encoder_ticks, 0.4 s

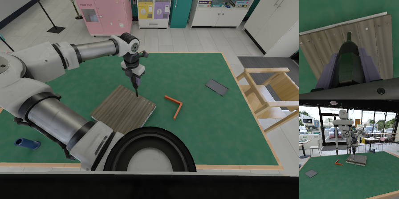R joints -68 109 98 116 76 75 -12, 671 85 207, 0 1 -100, -54 -84 0, 34. Torso joints 683. Base. Camera 239 0 700, 53 0 -85, 1 -100 0
1269,3293,3164,3371,2910,2900,1914,34,683,0,0,2048

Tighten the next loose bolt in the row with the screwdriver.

1271,3292,3166,3377,2913,2897,1907,24,683,0,0,2048
